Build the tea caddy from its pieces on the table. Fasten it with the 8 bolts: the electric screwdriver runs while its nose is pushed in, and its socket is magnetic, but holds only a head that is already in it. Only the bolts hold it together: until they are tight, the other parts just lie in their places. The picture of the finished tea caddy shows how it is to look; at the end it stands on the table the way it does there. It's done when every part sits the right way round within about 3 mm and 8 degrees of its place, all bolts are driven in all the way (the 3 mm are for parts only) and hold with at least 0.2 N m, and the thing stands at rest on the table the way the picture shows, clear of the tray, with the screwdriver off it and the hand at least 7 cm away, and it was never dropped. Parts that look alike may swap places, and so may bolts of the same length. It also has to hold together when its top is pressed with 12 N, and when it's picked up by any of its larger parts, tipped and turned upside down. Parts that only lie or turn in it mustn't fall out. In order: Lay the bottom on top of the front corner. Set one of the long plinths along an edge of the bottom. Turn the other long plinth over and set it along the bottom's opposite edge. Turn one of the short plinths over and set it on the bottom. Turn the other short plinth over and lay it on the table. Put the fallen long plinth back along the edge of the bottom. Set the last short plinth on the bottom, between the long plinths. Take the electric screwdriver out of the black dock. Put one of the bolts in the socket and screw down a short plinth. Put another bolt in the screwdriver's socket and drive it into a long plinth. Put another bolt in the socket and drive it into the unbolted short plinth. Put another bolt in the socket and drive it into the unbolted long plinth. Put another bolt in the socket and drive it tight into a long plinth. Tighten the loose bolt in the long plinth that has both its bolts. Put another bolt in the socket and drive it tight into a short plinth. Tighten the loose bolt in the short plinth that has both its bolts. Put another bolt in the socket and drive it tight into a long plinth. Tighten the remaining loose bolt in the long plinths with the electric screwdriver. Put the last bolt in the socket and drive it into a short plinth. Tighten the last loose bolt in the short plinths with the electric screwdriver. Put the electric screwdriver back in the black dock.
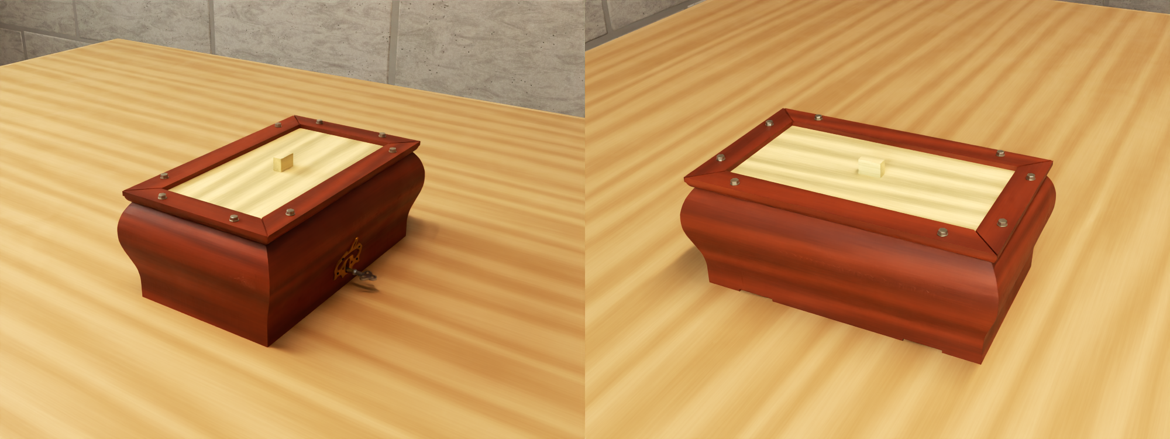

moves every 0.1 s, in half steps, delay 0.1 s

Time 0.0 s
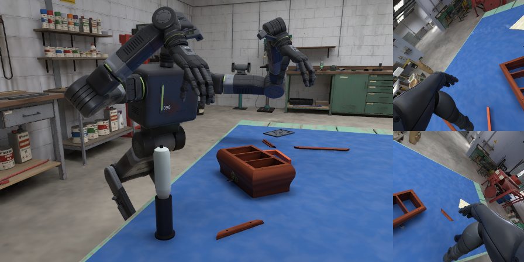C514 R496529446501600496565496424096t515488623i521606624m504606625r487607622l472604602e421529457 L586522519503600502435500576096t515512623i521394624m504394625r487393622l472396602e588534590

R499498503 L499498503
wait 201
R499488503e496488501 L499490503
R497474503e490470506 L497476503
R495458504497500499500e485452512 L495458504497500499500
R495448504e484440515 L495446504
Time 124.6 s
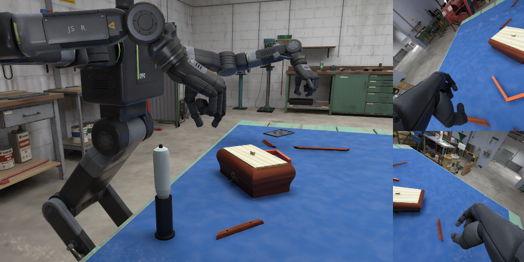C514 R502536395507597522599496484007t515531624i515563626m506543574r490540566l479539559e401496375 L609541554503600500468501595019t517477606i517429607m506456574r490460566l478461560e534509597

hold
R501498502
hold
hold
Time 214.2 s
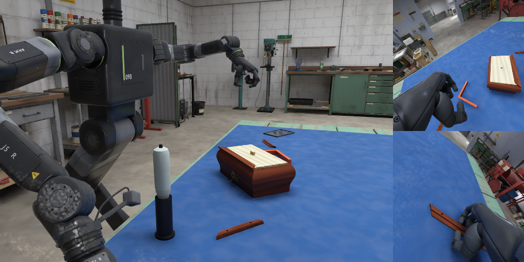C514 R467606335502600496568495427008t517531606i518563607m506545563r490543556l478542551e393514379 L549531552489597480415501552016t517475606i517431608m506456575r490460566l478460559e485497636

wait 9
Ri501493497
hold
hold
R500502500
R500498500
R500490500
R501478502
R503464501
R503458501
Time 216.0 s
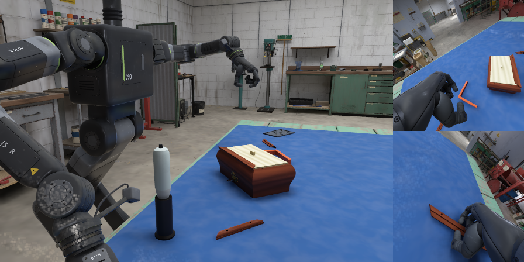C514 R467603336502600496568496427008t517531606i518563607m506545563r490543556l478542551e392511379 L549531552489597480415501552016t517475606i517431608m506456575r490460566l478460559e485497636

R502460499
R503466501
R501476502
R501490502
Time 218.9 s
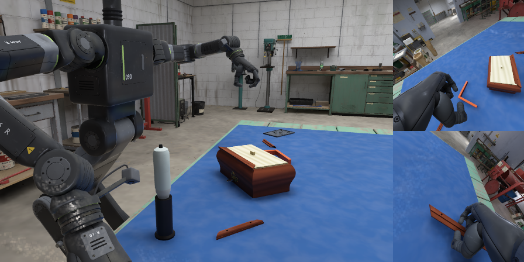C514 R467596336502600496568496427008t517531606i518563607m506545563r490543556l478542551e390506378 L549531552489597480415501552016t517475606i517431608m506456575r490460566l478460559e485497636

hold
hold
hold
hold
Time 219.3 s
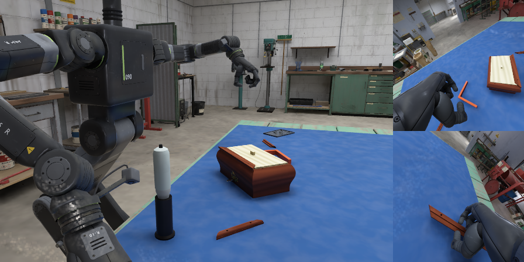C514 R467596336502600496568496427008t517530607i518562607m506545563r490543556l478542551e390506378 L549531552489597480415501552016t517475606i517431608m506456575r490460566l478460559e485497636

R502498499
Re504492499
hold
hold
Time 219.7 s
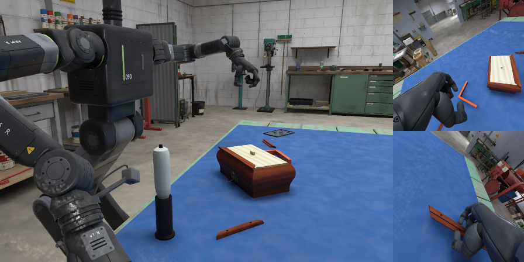C514 R467596336502600496568496427008t517530607i518562607m506545563r490543556l478542551e391505378 L549530552489597480415501552016t517475606i517431608m506456575r490460566l478460559e485497636

Re504492499
hold
Rt500507497
Re504494499
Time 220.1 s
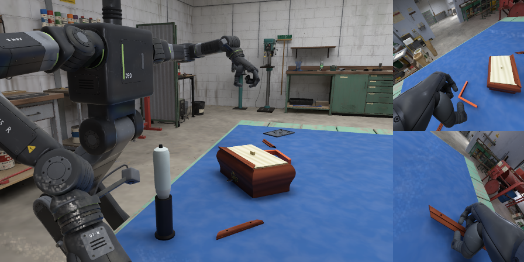C514 R468595335502600496568495427008t517530607i518562607m506545563r490543556l478542551e391504378 L549531552489597480415501552016t517475606i517431608m506456575r490460566l478460559e485496636

Le500508500
Re505490496
Le500508500
Re506488498
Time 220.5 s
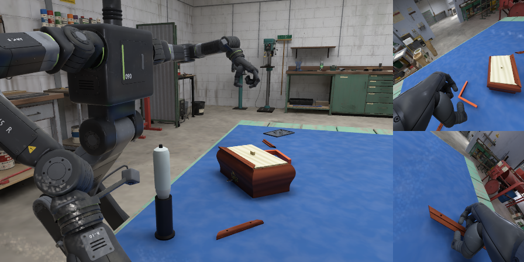C514 R467596336502600496568496427008t517530607i518562607m506545563r490543556l478542551e392503377 L549531552489597480415501552016t517475606i517431608m506456575r490460566l478460559e485496636

Le500506500
Re506490498
Le502508499
Re507486497
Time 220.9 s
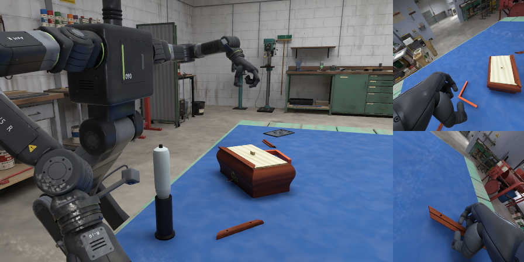C514 R467596336502600496568496427008t517530607i518562607m506545563r490543556l478542551e393502377 L549530552489597480415501552016t517475606i517431608m506456575r490460566l478460559e485496636

Le502508499
Re509482496
Le502512499
Re509484496
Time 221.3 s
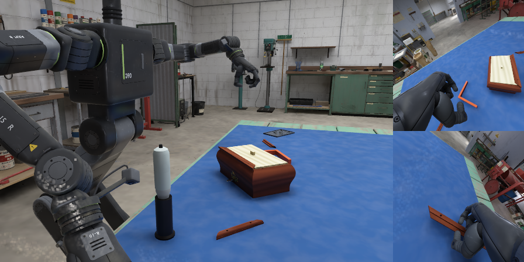C514 R467596336502600496568496427008t517530607i518562607m506545563r490543556l478542551e394501377 L549530552489597480415501552016t517475606i517431608m506456575r490460566l478460559e485495636

Rt501507497 Le502512499
Re506486498
Le502512499
Re504490499
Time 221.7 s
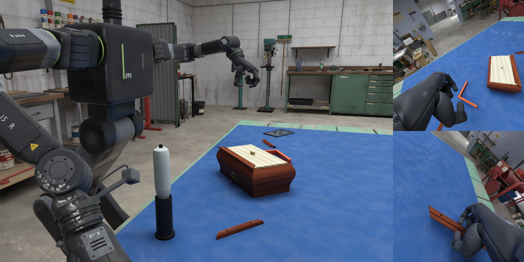C514 R467596336502600496568496427008t517530607i518562607m506545563r490543556l478542551e394500377 L549530552489597480415501552016t517475606i517431608m506456575r490460566l478460559e485496636

Le502510499
Re504492499
Le502508499
Ri501494497e504492499
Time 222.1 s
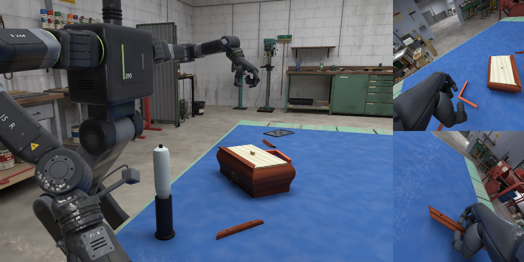C514 R467596336502600496568496427008t517530607i518562607m506545563r490543556l478542551e394500377 L549530552489597480415501552016t517475606i517431608m506456575r490460566l478460559e485496636

R499498503 L499504498499498503500t500503501i500498500
R503480501 L498500494496494506500
R501472504 L494510490492486512500
R501448504 L491510482487480516500
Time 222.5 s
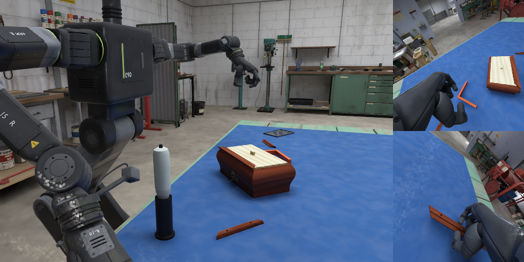C514 R467594336502600496568496427008t517530607i518562607m506545563r490543556l478542551e393499377 L548531551487597478413500549019t517477607i517429608m506456575r490460566l478460559e485496636

R504434509502500499500 L490514478484476521500
R510424520505502496500 L487516477483474522500
R520430535509506495500t501507496 L487518477483472522500
R531438552514508491500 L486518475483472524500
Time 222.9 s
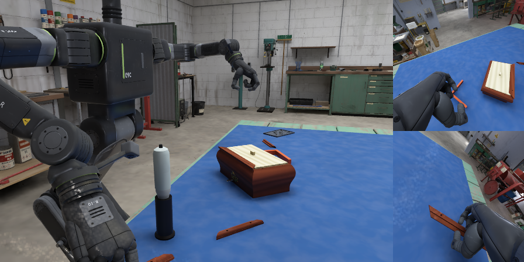C514 R469581339504600498567496426008t517530607i518562607m506545563r490543556l478542551e385498379 L546534546479591464406492534020t517478607i517429608m506456575r490460566l478460559e485496636

R538450567517510489500 L488518475483474524500
R543456578521512488500 L488520475486476525500
R542460582523514487500 L489518476486476525500
R540460583522514485500 L489518476485478527500
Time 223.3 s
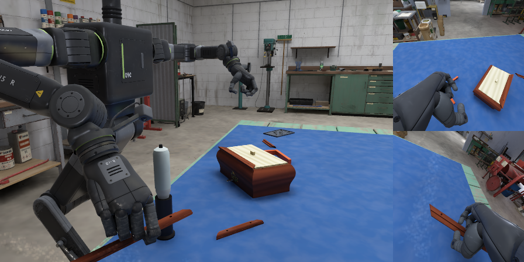C514 R477571354512599510561500421008t518531607i518563607m506545563r490543556l478542551e384498380 L544537541472582450404478518020t517478607i517429608m506456575r490460566l478460559e487496635

R540462583522514485500 L487518477485478527500
R543466584523512487500 L487516477485478527500
R546470585525512488500 L486516475485478527500
R547474585527512492500 L487518473485480529500
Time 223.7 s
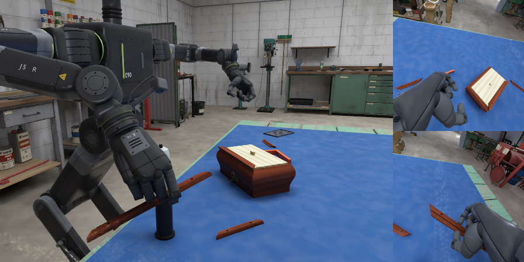C514 R485563371524594523553507416008t518531607i518563607m506545563r490543556l478542551e386497379 L541541536466570437408461507020t517478607i517429608m506456575r490460566l478460559e489496634

R548474586528510494500 L487520471485480529500
R547472585528510494500 L487520473484482530500
R548472586529510493500 L485520472482484531500
R548476586529510493500e548488490 L486520473482484532500
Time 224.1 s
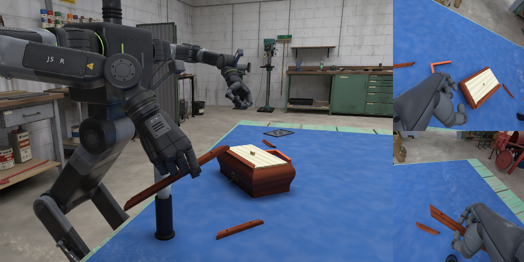C514 R495558390531587539547521414008t518531607i518563607m506545563r490543556l478542551e394496377 L539545531462554425418443500020t517478607i517429608m506456575r490460566l478460559e492496633

R546478587529510493500 L486520473484486530500
R546480592530510495500e555486492 L487520471482486531500
R542486593531508497500 L485524472480488531500e517514489
R545486596531506497500e564490495 L484520470479490529500
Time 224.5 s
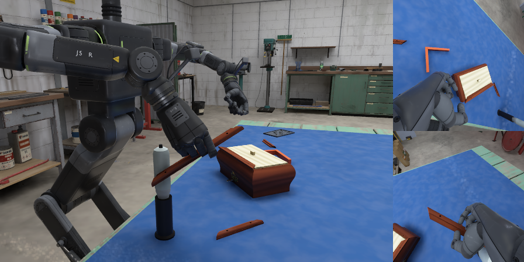C514 R505553409538576553542537417008t517531606i518563607m506545563r490543556l478542551e406495375 L536549525460535415432427501020t517478607i517429608m506456575r490460566l478460559e496495630

R545492596532504499500 L480524469477492528500e519522488
R548486591531504497500t501505498e571486501 L481518467474492527500
R544498586532504500500 L482526469478492526500
R547490583532502499500 L487514471482494520500
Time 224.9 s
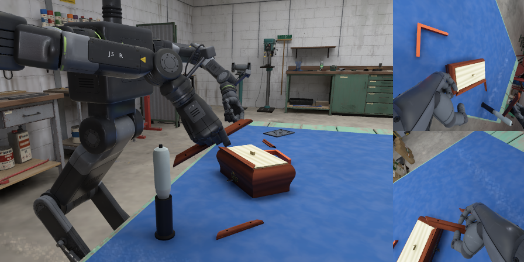C514 R515551429541562567540554426008t518531606i518563607m506545563r490543556l478542551e420493375 L532554519461512409448415511020t517478607i517429608m506456575r490460566l478460559e501499627

R546502585532502500500 L488514481489496515500
R546496587532502499500t500506497e573510513 L495504491494498507500
R548496591532500499500
R547500589532498499500
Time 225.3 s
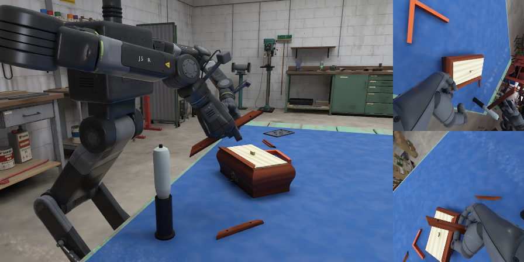C514 R524549447542545579539569440009t518531606i518563607m506545563r490543556l478542551e435496377 L531556515462502407455412516020t517478607i517429608m506456575r490460566l478460559e502503626

R547502589530496499500
R547510589530494499500
R548508591532494499500e572532537
R546506592530496499500
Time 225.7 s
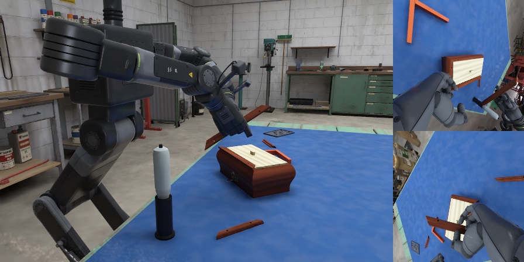C514 R534549466539527588541580457009t518531606i518563607m506545563r490543556l478542551e450502384 L531556515462503407455412516020t517478607i517429608m506456575r490460566l478460559e502503626

R541504589527496498500
R535506581525496499500
R527504560521496498500e541526534
R518504542515498499500
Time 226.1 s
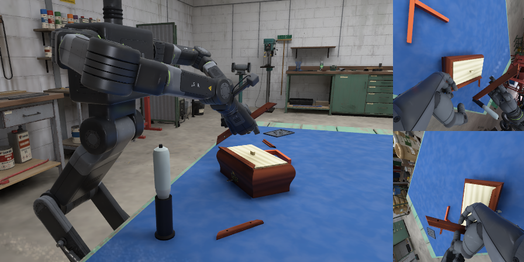C514 R543550484536509593543587475009t518531606i518563607m506545563r490543556l478542551e462509392 L531556516462502407455412516020t517478607i517429608m506456575r490460566l478460559e502502626

R510504522508498499500
R503500507
hold
hold
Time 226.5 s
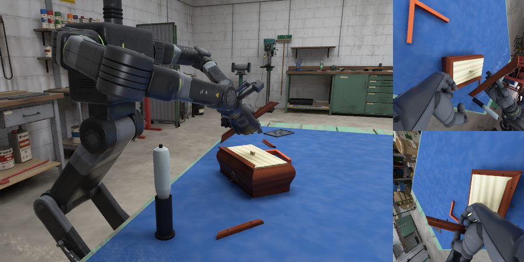C514 R545550489535504594543588480009t518531606i518563607m506545563r490543556l478542551e464511394 L531556516462503407455412516020t517478607i517429608m506456575r490460566l478460559e502502626

R497498499
hold
hold
hold
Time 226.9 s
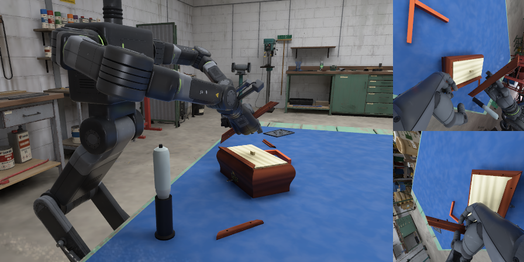C514 R545550489535505594543588480009t518531606i518563607m506545563r490543556l478542551e464511394 L531556516462502407455412516020t517478607i517429608m506456575r490460566l478460559e502502626

hold
Rt499506497
hold
hold
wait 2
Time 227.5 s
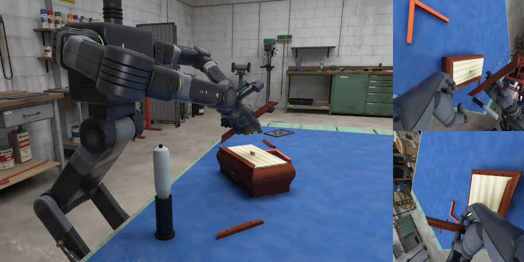C514 R545550489535505594543588480008t517531606i518563607m506545563r490543556l478542551e464511394 L531556516462502407455412516020t517478607i517429608m506456575r490460566l478460559e502502626

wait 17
Rt500506498
hold
hold
Rt500507497i501492496
hold
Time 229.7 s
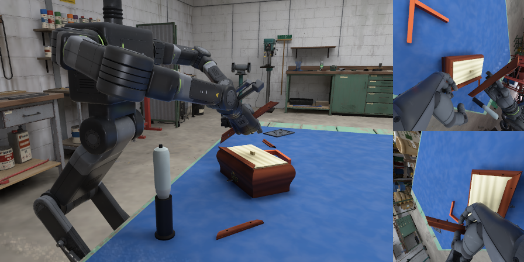C514 R545550489535505594543588480009t517530607i518563607m506545563r490543556l478542551e464511394 L531556516462502407455412516020t517478607i517429608m506456575r490460566l478460559e502502626

hold
hold
hold
Ri501493497
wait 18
Rt500508496
hold
hold
hold
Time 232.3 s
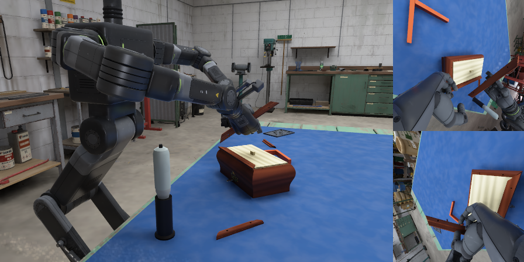C514 R545550489535505594543588480009t517530607i518563607m506545563r490543556l478542551e464511394 L531556516462502407455412516020t517478607i517429608m506456575r490460566l478460559e502502626

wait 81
Ri501493498
hold
Ri501493497
hold
hold
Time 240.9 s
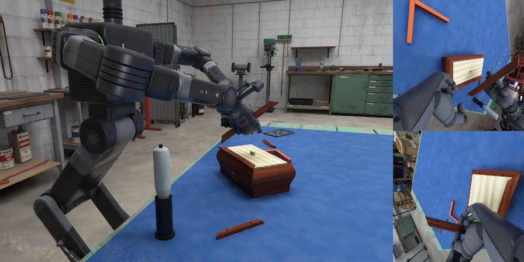C514 R545550489535505594543588480008t517531607i518563608m506545563r490543556l478542551e464511394 L531556516462502407455412516020t517478607i517429608m506456575r490460566l478460559e502502626

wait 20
Ri502492496
hold
hold
hold
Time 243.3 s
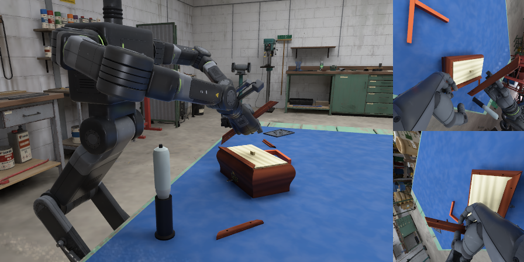C514 R545550489535505594543588480008t517531607i518563608m506545563r490543556l478542551e464511394 L531556516462502407455412516020t517478607i517429608m506456575r490460566l478460559e502502626

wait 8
Rt501507497
Ri501492495
hold
R500498500 L500498500
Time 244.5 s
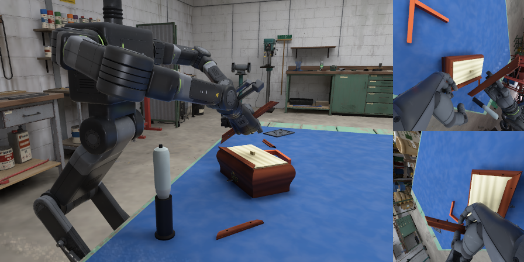C514 R545550489535505594543588480008t518530607i518562608m506545563r490543556l478542551e464511394 L531556516462502407455412516020t517478607i517429608m506456575r490460566l478460559e502502626

R506496504503502501500 L506494504501498502500
R513492512506504504500t500508496i501493497 L512488510503494503500
R523490521509506507500 L522478519508488505500
R530488529512506510500 L530468529511482506500
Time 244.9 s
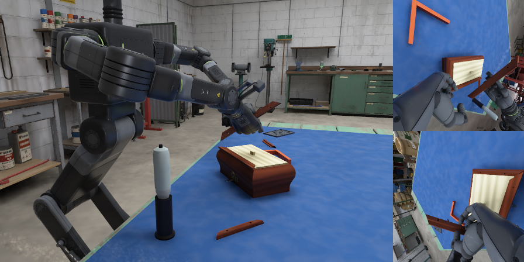C514 R547549490536503593541589481008t518530607i518562607m506545563r490543556l478542551e466511396 L533555517465503407456411513020t517478607i517429608m506456575r490460566l478460559e501500627

R536486531512508510500 L537462535514480508500
R539486530512508510500e534500534 L538460539514480508500
R539486530512508510500 L538462539514482508500
R538486532514508509500 L538464537514482508500
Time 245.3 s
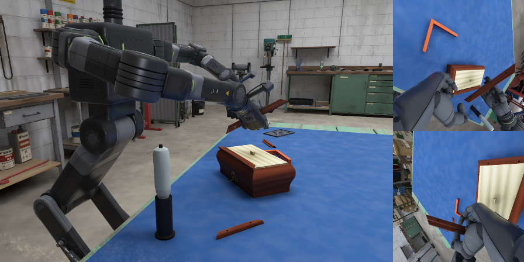C514 R555547497541498591534593487008t518530607i518562607m506545563r490543556l478542551e473512403 L541548525478511403460408499020t517478607i517429608m506456575r490460566l478460559e495497631

R536486533514508509500 L528472528511486506500
R537486531513508512500 L517478517506490504500
R537486531513508512500 L505488507503494501500
R536488531512508510500 L501494502
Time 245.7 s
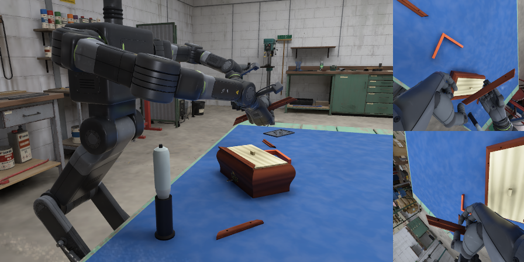C514 R564544504546492588525597495008t517530607i518562607m506545563r490543556l478542551e479514411 L547543531486516402464407490020t517478607i517429608m506456575r490460566l478460559e493496632

R527492526511506506500e522502534 L497498499500500500500
R520494518508504505500
R509496507
hold
